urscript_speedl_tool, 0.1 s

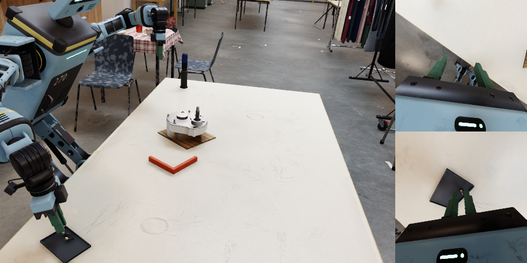R -335 645 719, 21 98 4, -17 0 99, 15. L -178 447 1805, 0 100 0, 24 0 -97, 64. Base. Camera 1446, 2 44 90, 100 -5 0

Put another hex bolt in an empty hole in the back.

speedl(in_tool([0.013, -0.003, 0.020, -0.01, 0.01, -0.06]), a=5) # right
rq_move(221) # right
speedl(in_tool([0.000, 0.000, 0.000, 0.00, 0.00, 0.00]), a=5) # left
rq_move(106) # left
set_base([0.000, 0.000, 0.00])
